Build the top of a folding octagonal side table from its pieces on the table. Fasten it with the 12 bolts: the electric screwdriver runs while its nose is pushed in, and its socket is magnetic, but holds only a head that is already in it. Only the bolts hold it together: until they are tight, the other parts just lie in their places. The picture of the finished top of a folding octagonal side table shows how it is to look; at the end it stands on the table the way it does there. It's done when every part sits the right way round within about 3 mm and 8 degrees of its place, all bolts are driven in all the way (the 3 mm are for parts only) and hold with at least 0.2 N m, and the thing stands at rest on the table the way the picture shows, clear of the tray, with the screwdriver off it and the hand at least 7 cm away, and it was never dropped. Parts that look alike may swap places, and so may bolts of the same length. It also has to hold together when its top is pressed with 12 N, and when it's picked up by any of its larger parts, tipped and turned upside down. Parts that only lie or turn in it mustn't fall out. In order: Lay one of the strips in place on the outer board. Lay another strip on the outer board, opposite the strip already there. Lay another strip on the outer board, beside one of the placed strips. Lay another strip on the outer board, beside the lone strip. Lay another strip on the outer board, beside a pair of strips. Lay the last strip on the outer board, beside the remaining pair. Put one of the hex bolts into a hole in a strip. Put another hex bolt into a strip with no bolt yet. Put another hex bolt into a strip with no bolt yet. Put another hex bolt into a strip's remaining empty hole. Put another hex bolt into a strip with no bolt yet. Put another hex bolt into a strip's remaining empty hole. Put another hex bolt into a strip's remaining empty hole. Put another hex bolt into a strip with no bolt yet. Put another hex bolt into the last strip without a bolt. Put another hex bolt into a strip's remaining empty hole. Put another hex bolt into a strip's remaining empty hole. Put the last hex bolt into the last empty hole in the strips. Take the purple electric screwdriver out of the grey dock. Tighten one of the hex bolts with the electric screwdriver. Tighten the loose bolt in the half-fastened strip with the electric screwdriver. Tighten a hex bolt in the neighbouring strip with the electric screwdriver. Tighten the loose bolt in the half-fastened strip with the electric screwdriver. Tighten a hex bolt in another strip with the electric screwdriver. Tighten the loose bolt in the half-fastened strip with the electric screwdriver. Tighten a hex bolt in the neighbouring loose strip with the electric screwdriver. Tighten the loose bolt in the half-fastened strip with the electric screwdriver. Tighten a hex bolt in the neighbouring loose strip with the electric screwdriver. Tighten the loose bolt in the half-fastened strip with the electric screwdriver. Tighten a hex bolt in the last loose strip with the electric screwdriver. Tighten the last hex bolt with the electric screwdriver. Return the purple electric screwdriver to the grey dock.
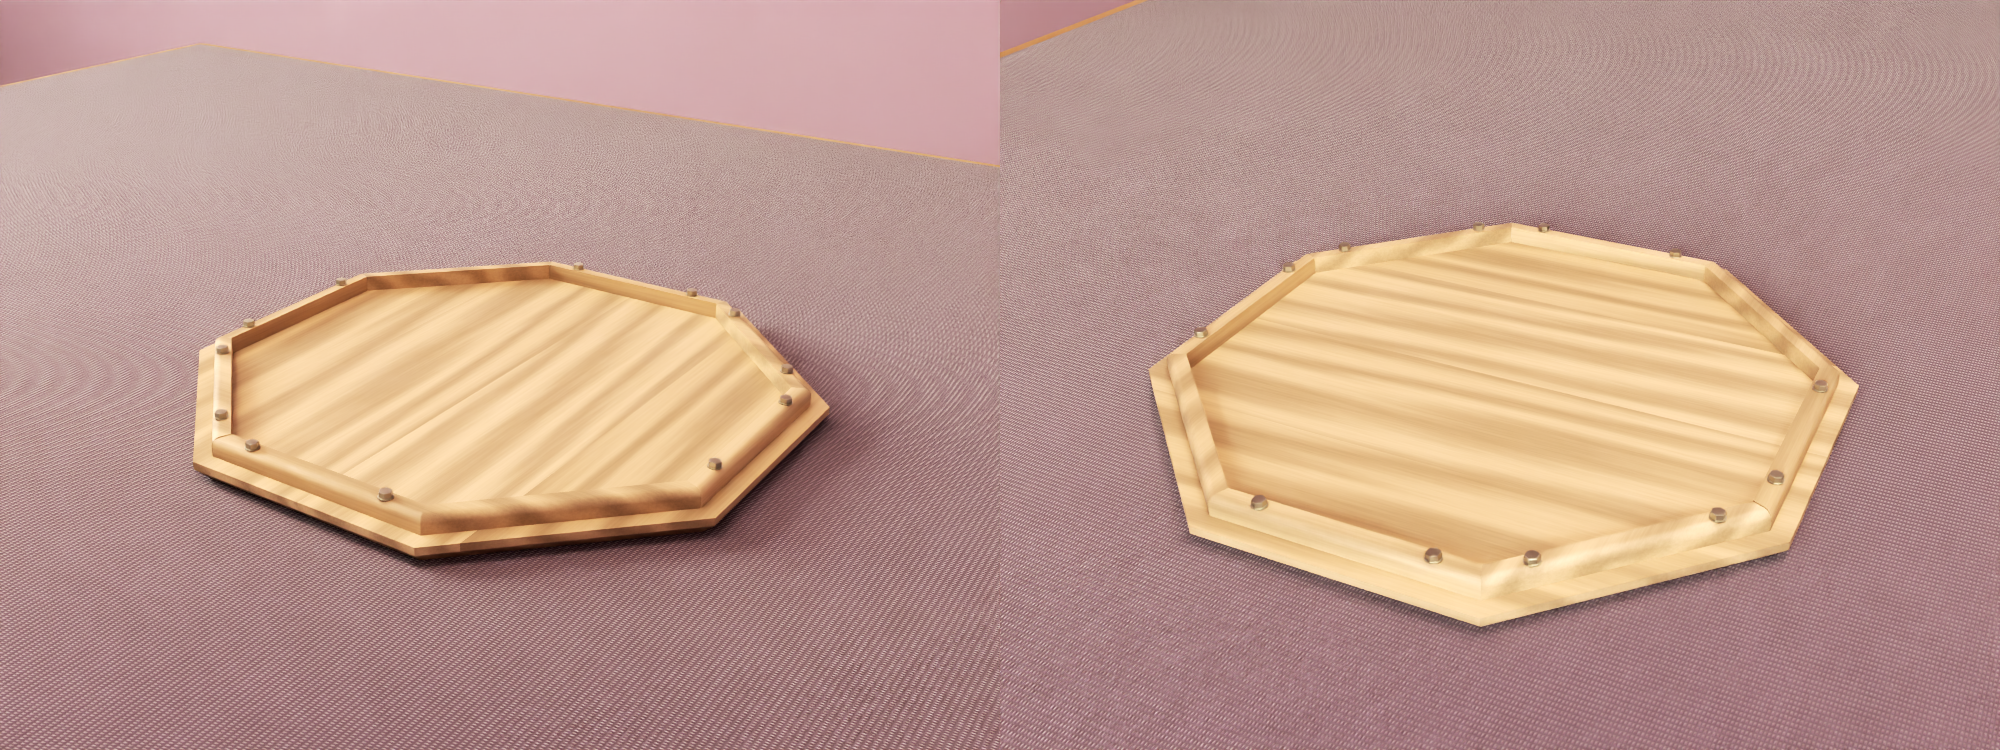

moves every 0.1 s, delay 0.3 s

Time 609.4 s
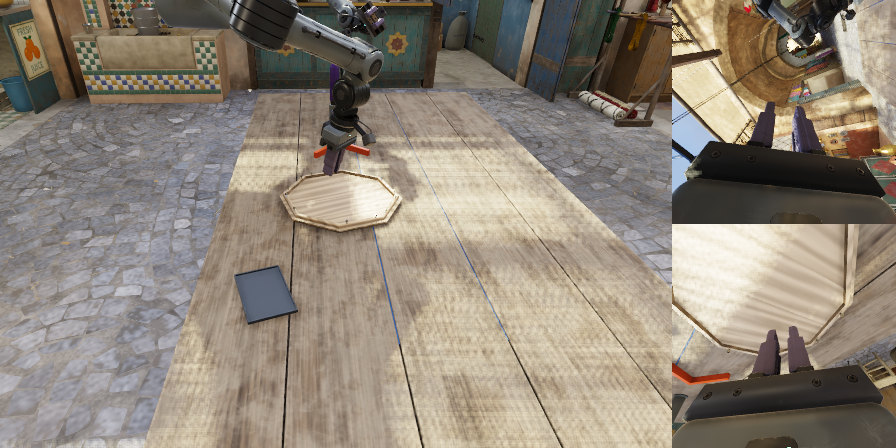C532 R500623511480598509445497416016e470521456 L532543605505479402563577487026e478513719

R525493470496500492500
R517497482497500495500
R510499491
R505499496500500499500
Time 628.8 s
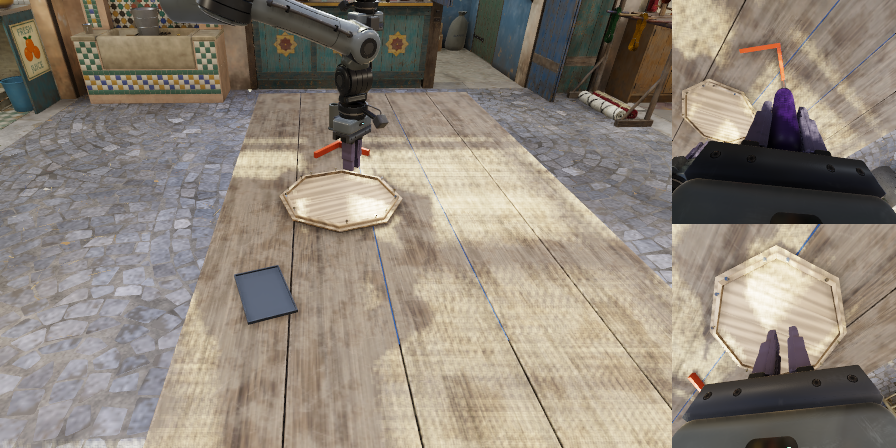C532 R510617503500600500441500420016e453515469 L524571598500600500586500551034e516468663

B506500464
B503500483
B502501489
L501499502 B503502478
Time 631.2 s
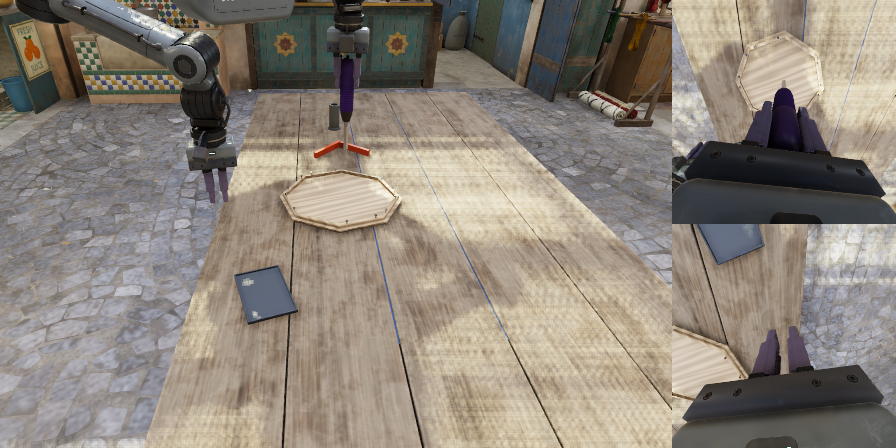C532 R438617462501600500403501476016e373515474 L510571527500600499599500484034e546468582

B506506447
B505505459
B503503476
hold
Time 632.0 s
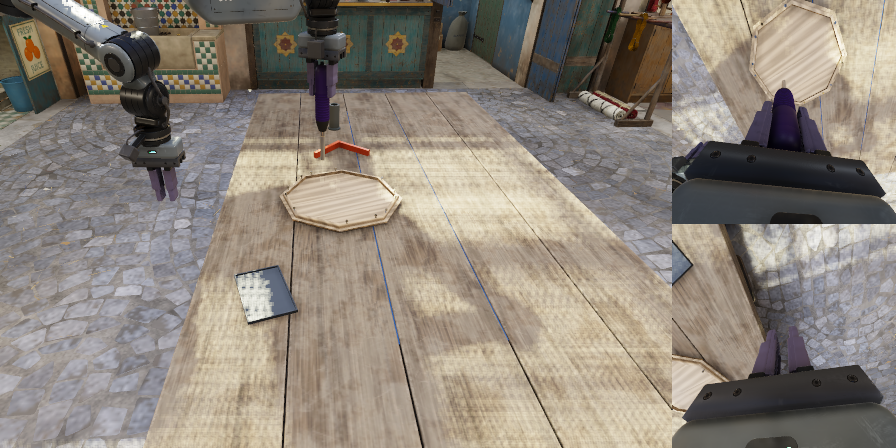C532 R411617463501600500400501500016e350515490 L496571509500600500592500461034e543468555

hold
hold
hold
hold
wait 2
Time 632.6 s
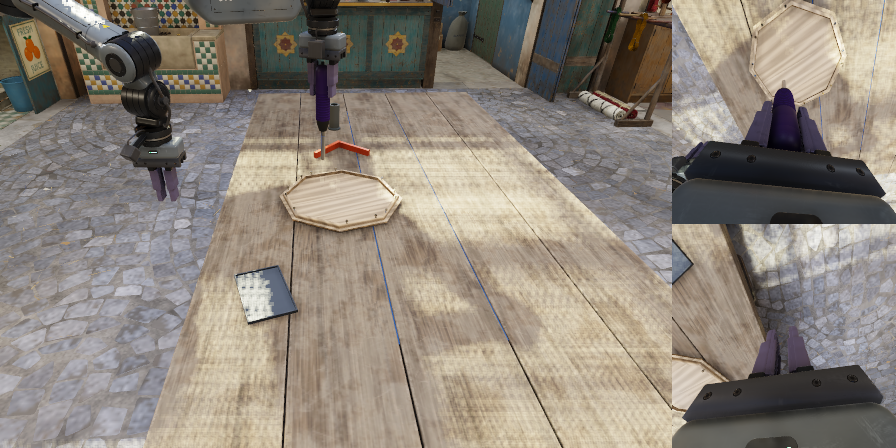C532 R411617463500600500400500500016e350515490 L496571510500600499592500462034e543468555

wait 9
R500500500500500500484
R502501502499499499500 L503501496500501500500
R505502506498497498500 L507505490500502500500
R508504511495493496500 L509512481500505500500
R511506516493490494500 L511518472500508500500
R513507520492488493500 L503524470500509500500
R516507521491487492500 L490527471499510500500e476517478
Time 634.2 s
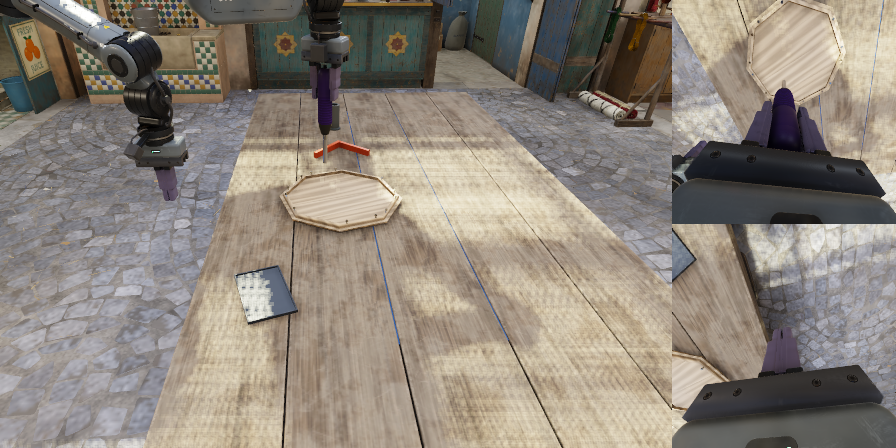C532 R413617465503600497400503496000e349515491 L498573506500600500591500459034e543469555

R516507521491487491500 L476526478499511500500
R516507520491487492500 L465523486500509500500
R517507520491487492500 L460518494500506500500
R519506520490487491500 L460512499499504500500
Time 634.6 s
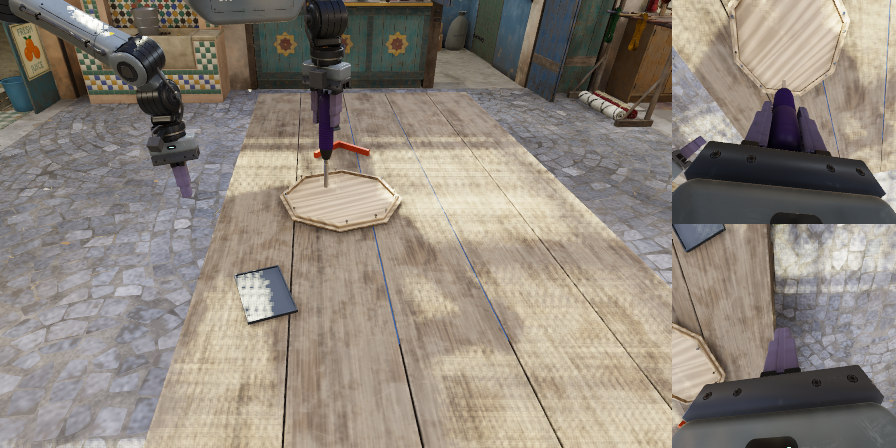C532 R419621474515598486404512476000e343517494 L497584493500600499584500446034e536476547

R520506519490486491500 L469507502e479505491
R521507518491486491500 L481504502
R522507515491487491500 L491501500
R523507514491487492500 L497500500
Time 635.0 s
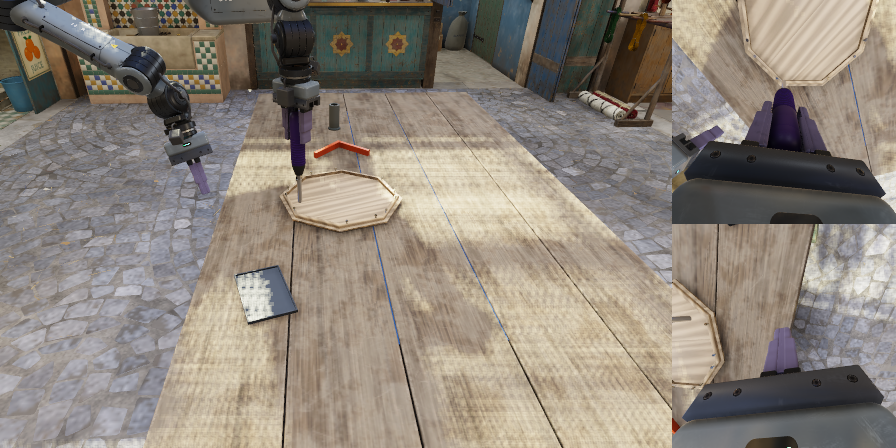C532 R427623483531592477413518455000e338521498 L480592491500600499579500439034e524483539

R523506513490487492500 L499499500
R523506513490487491500e504513501
R524506512491486491500
R527506510491486491500
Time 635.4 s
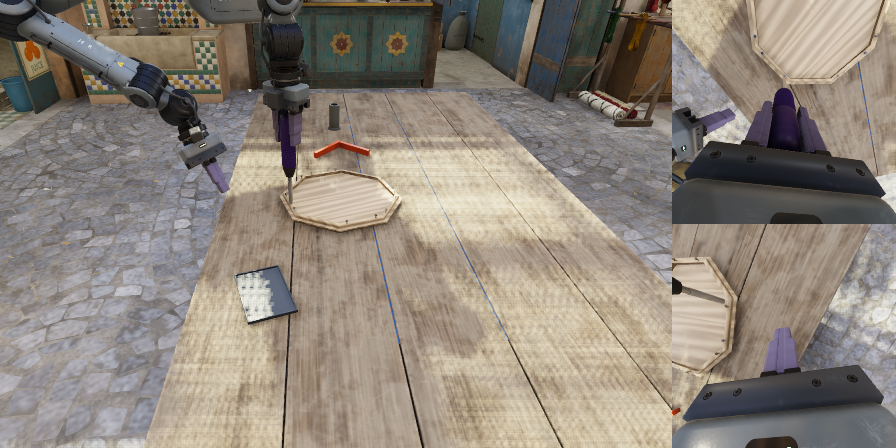C532 R438626490547584473426520436000e337526500 L476593492500600499579500439034e520484537

R528506509491487491500
R527506509490487492500 L500499500
R527505509490486492500
R528505509491486491500
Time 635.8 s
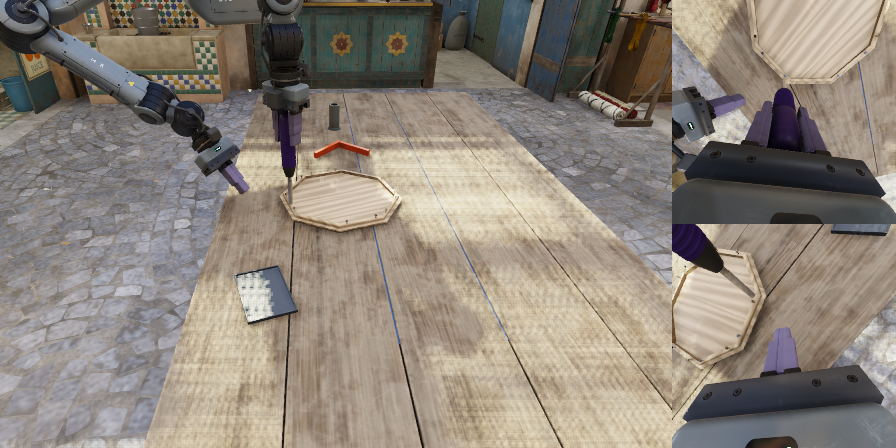C532 R449629495563573473444519419000e340533500 L476593491500600499579500439034e520484537

R528506508491487491500
R528506506491487492500e522514497
R527506506491487492500
R526505505492488492500
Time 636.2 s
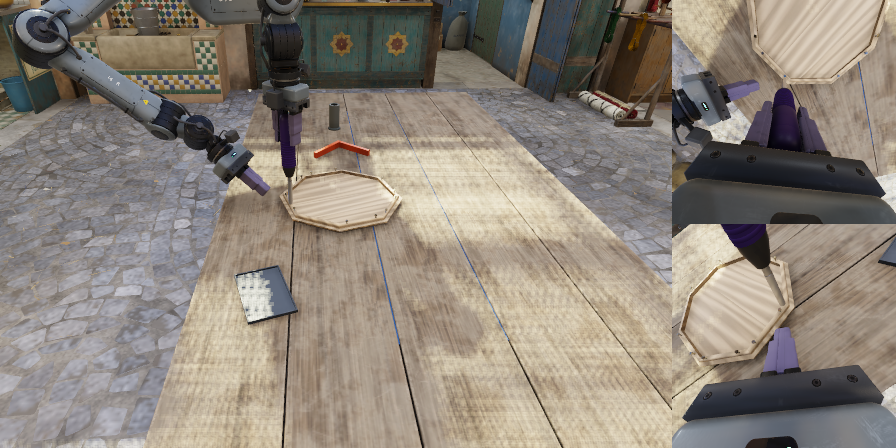C532 R462631499577560478464512407000e347540500 L476593492500600499579500439034e520484537

R519505505494491494500
R513503502496494496500
R507502500498497498500
R503500500
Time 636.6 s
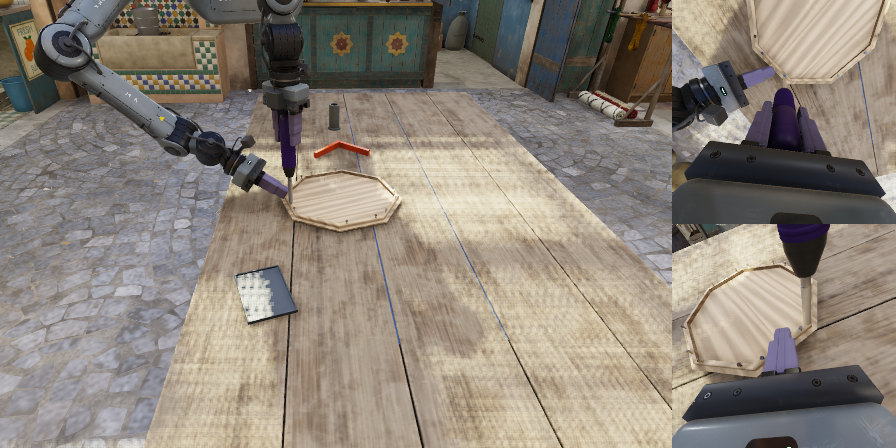C532 R474634502587548486483502401000e357547499 L476593492500600499579500439034e520484537

R501500500499500500500
hold
hold
hold
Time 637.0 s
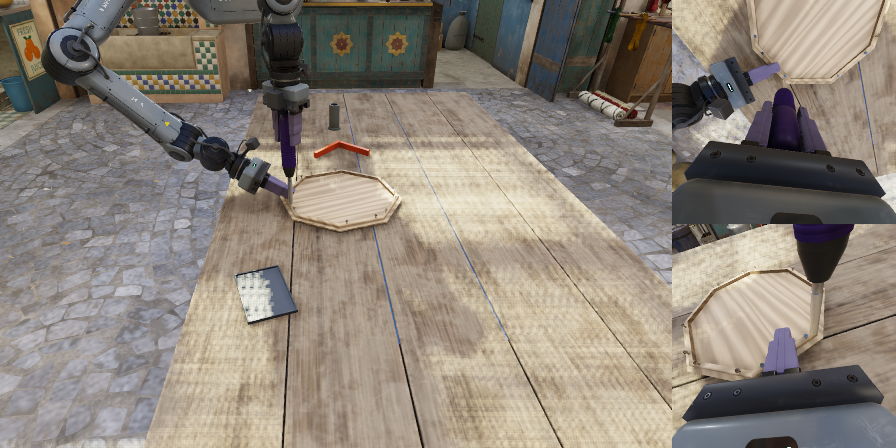C532 R476634502588545489487500401000e360549499 L476593492500600499579500439034e520484537

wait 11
R500501500
R500503500
R500506500
R500508500
R500507500
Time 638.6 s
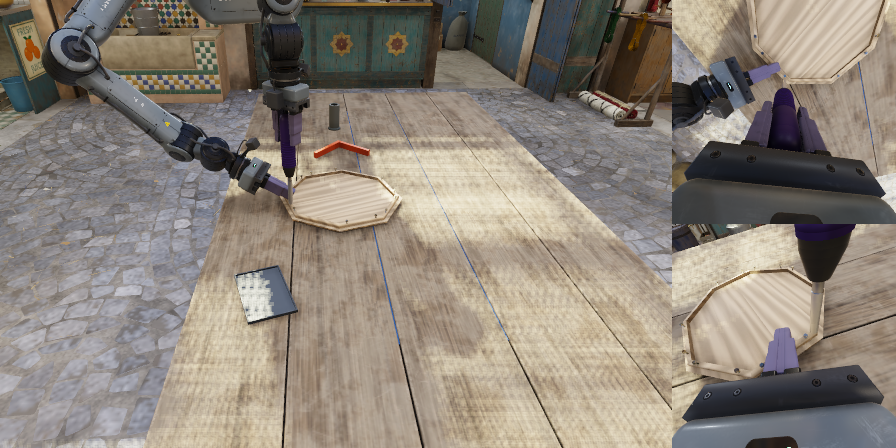C532 R476635502588546488487499401000e360549499 L476593492500600499579500439034e520484537

R500505500
R500503500
R500503500
R499503501
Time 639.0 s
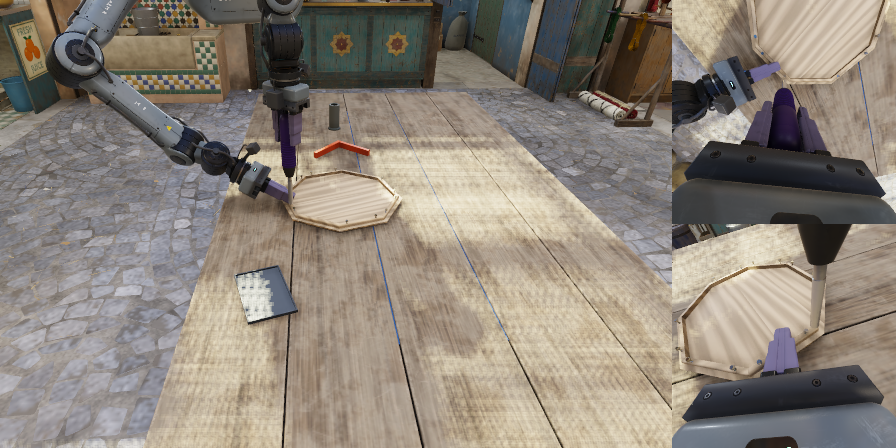C532 R476638502588545488487499401000e361551500 L476593492500600499579500439034e520484537

R499504501
hold
R498504501
hold
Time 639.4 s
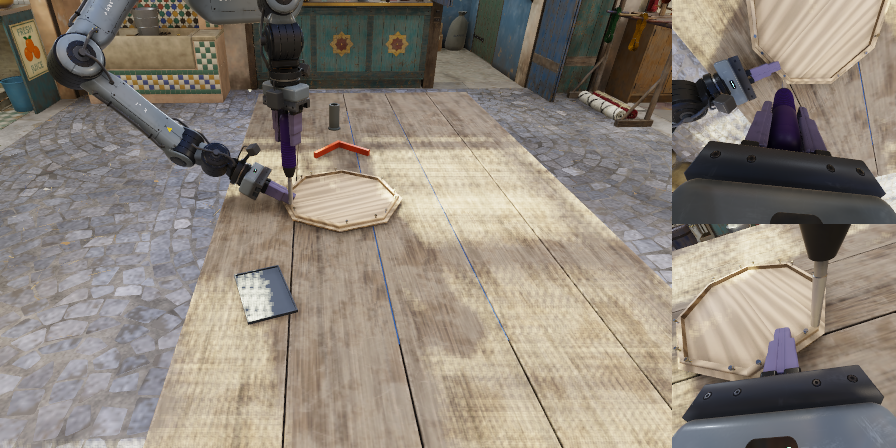C532 R477638502589545488487499401000e362552500 L476593491500600499579500439034e520484537

hold
hold
hold
hold
hold
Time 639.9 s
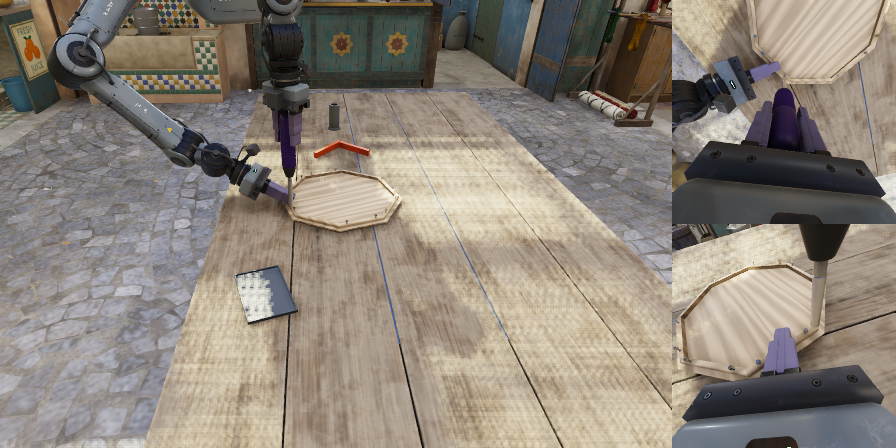C532 R477638502589544488487499401000e362552500 L476593491500600499579500439034e520484537

hold
hold
R498505502
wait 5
Re497503503
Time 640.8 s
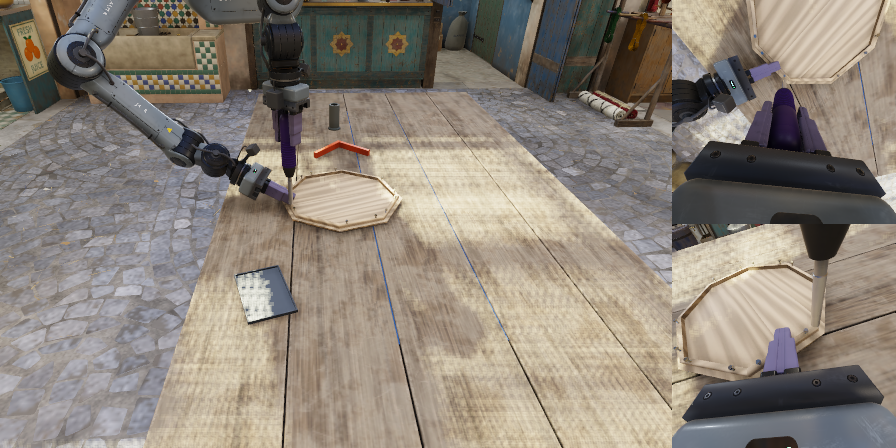C532 R477638502589544488487499401000e362552500 L476593491500600499579500439034e520484537

hold
hold
hold
hold
hold
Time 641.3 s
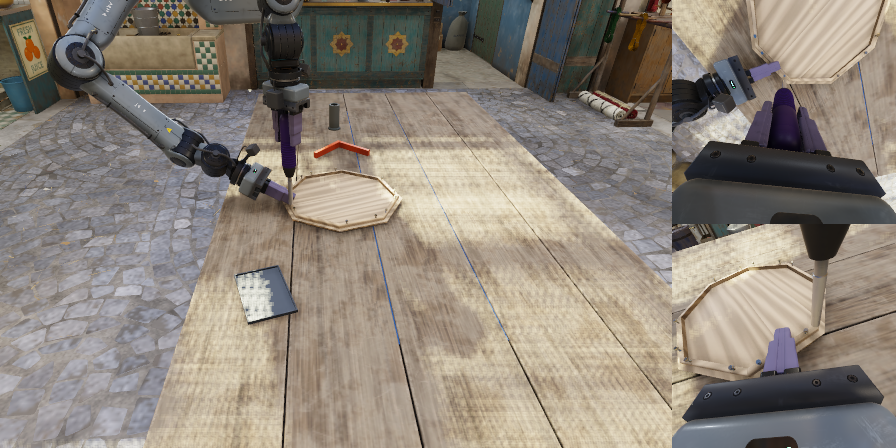C532 R477638502589544488487499401000e361553501 L476593491500600499579500439034e520484537

hold
hold
hold
hold
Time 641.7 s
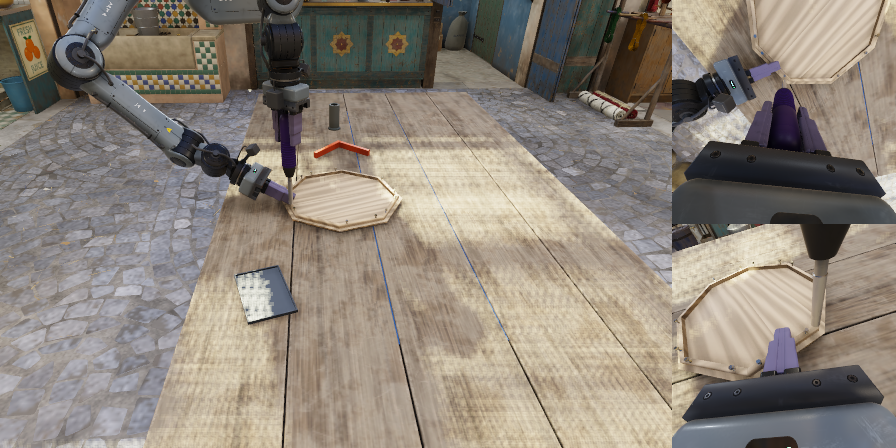C532 R477638502589544488487499401000e361552501 L476593491500600499579500439034e520484537

hold
hold
hold
hold
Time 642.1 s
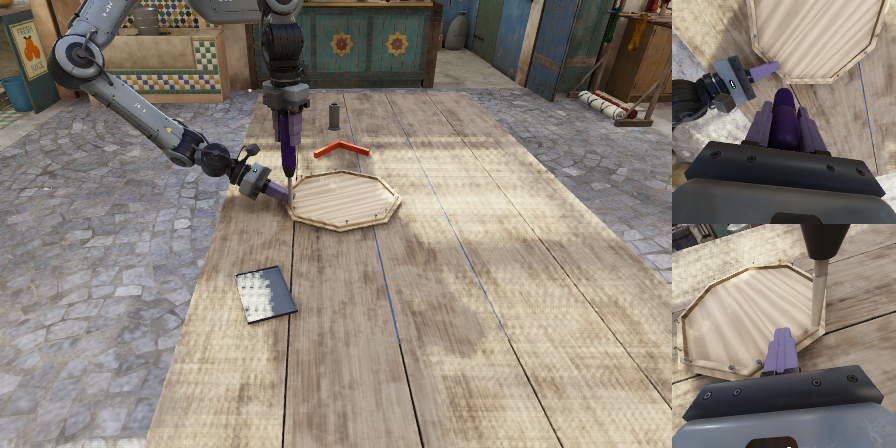C532 R477638502589544488487499401000e361552501 L476593491500600499579500439034e520484537

L501501502
L501503503
L502503503
L502503503
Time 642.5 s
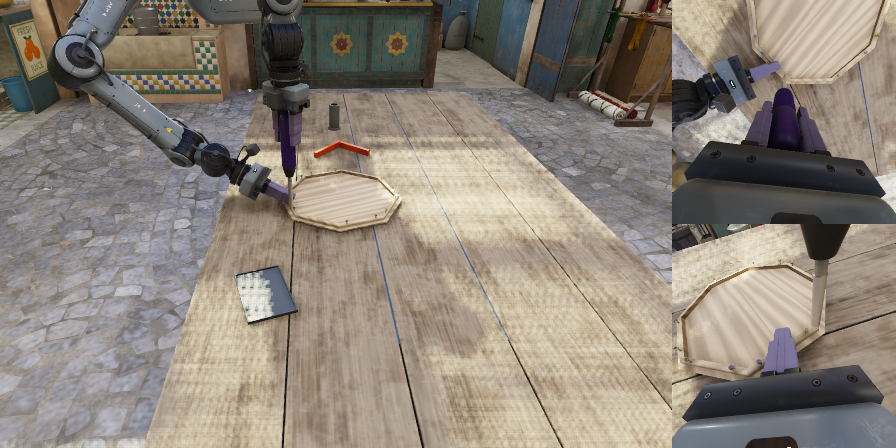C532 R477638502589544488487499401000e361552501 L476593491500600499579500439034e520484537

L502503504
L502503504
L502503503
L502503501
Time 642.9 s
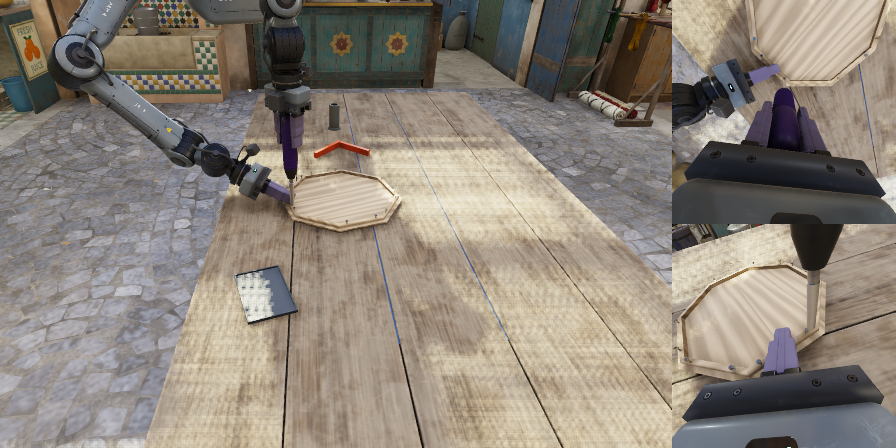C532 R477638502589544488487499401000e361552501 L477595493500600499579500439034e521485537

L501503500
L500502500
L499501501
L500502501
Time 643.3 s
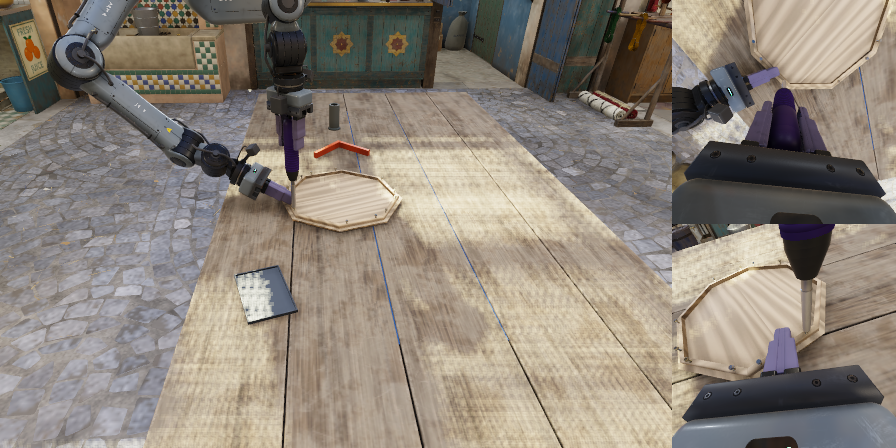C532 R477638502589544488487499401000e361552501 L478597494500600499579500439034e522486537

L500503501
hold
hold
L500503500
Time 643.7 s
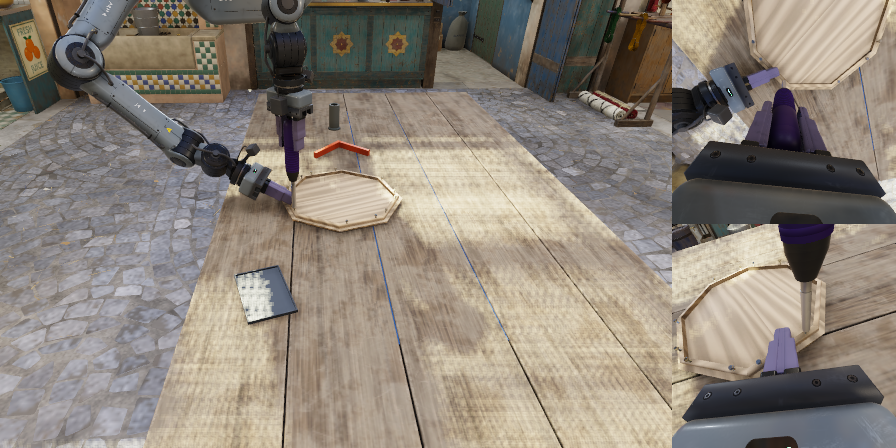C532 R477638502589544488487499401000e361552501 L478597494500600499579500439034e522486537

hold
hold
hold
hold
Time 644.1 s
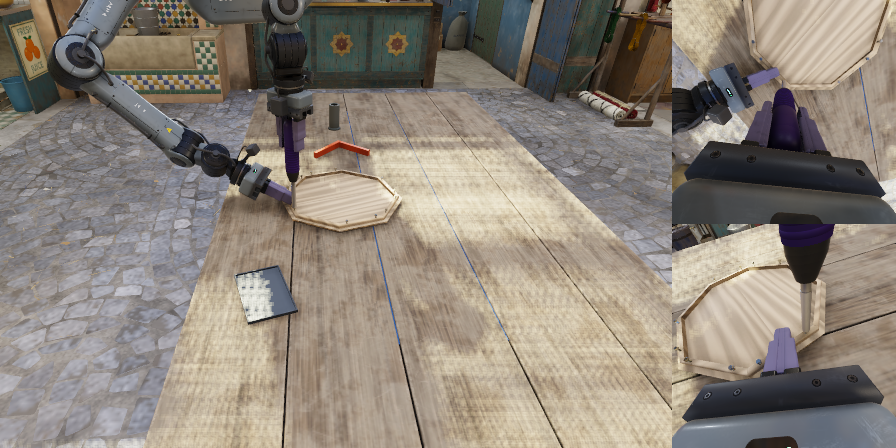C532 R477638502589544488487499401000e361552501 L478597494500600500579500439034e522487537

L501503500
hold
L499503500
hold
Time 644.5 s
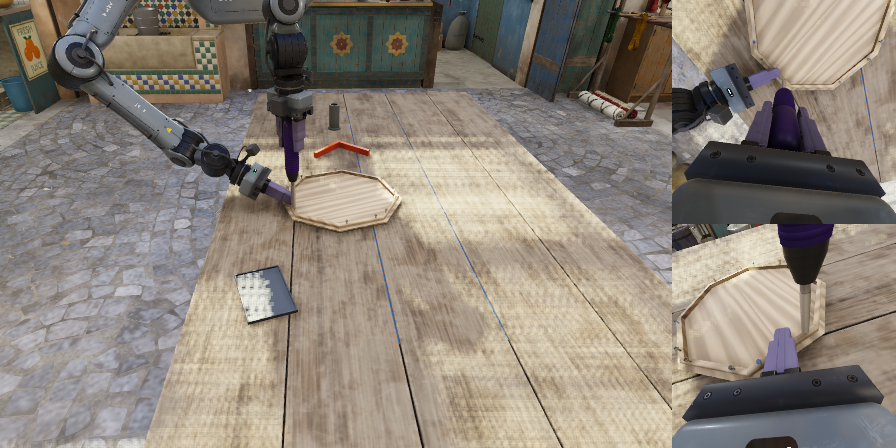C532 R477638502589544488487499401000e361553501 L478597494499600500579501439034e522487537

L500502500
hold
L500503501
hold
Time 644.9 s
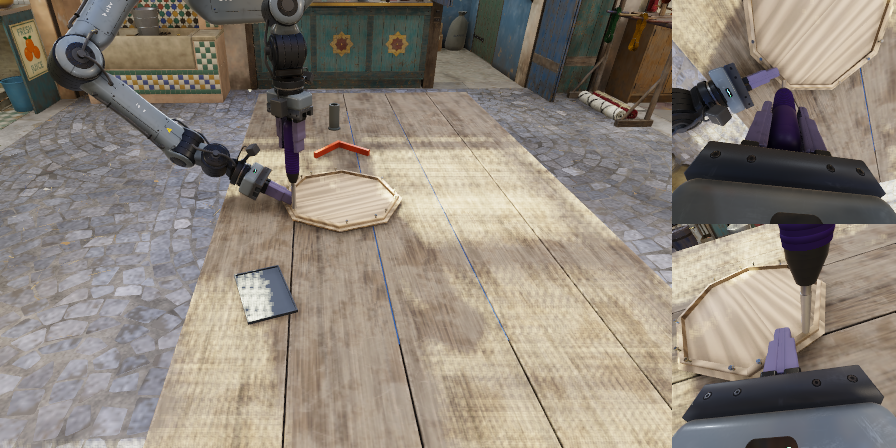C532 R477638502589544488487499401000e361553501 L478598494500600500579500439034e522487537

L500503500
hold
hold
hold
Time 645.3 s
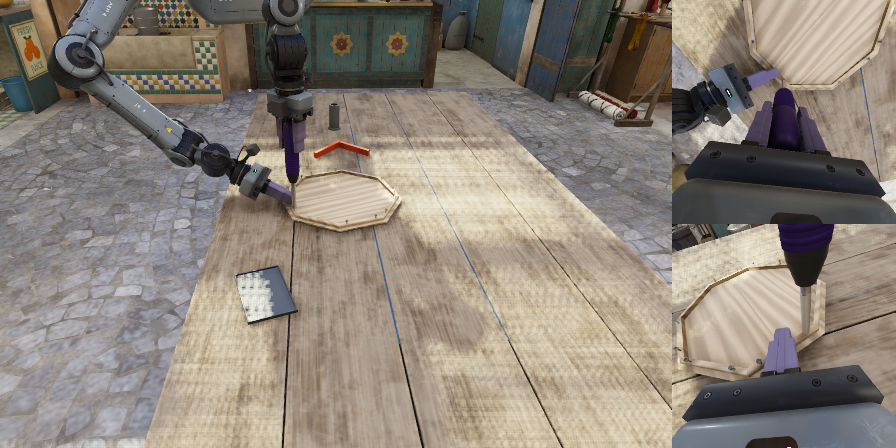C532 R477638502589544488487499401000e361553501 L478598494500600500579500439034e522487537

L500503501
hold
hold
hold
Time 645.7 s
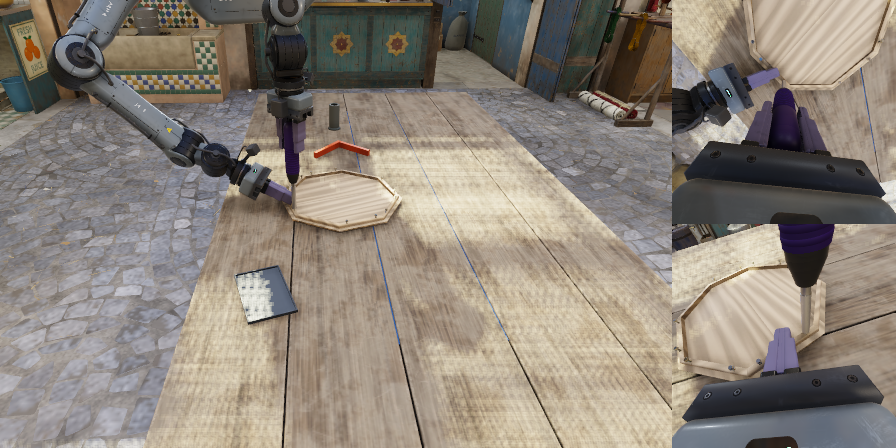C532 R477638502589544488487499401000e361552501 L478598494500600500579500439034e522487537

hold
L500503500
hold
hold
